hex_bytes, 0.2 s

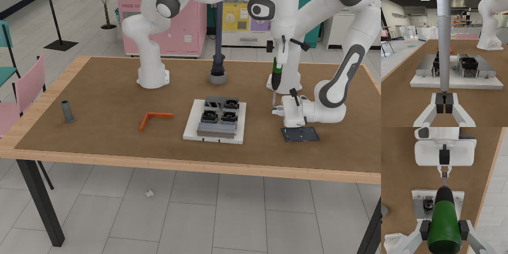R 330 607 1263, 0 100 0, -13 0 -99, 37. L 340 835 1263, -99 0 13, 13 0 99, 2. Camera 939, -2 59 81, 100 3 0

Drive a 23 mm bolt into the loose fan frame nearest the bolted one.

8027FE822800800800FFF800800800800800800F1E
